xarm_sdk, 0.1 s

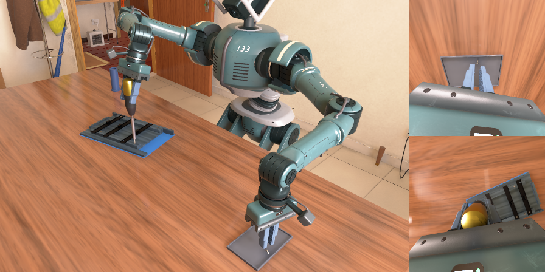R 499 -102 204, 33 3 -94, 10 -100 1, 37. L 515 506 37, 0 0 -100, 97 -23 0, 12. Base. Camera 1020 808 647, -60 -63 -50, -73 69 2
right.set_servo_cartesian([499.4, -102.0, 203.7, 179.7, -19.6, 5.7])
right.set_gripper_position(287)
left.set_servo_cartesian([515.1, 506.2, 36.9, -179.8, 0.0, 76.6])
left.set_gripper_position(89)
base.move(0.0, 0.0, 0.0)

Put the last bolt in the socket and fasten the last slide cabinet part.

right.set_servo_cartesian([499.4, -102.0, 202.7, 179.7, -19.6, 5.8])
right.set_gripper_position(0)
left.set_servo_cartesian([515.0, 506.3, 37.0, -179.8, 0.0, 76.6])
base.move(0.0, -0.1, 0.0)
